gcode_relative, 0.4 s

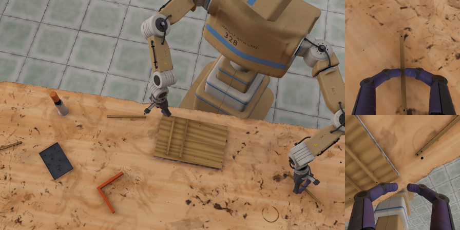R 475 -192 65, -3 1 -100, -24 -97 0, 16, tips 0 -17 130, 0 16 130. L 435 536 20, 13 48 -87, 97 -25 1, 4, tips 0 11 130, 0 -10 130. Base. Camera 1048 187 1742, -32 -18 -93, -53 85 2

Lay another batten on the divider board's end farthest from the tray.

T1 G91 G1 X0.0 Y0.0 Z0.0 A0.0 B0.0 C0.0 S16.7
T2 G91 G1 X4.5 Y-57.6 Z25.0 A0.1 B0.0 C-9.4 S0.0
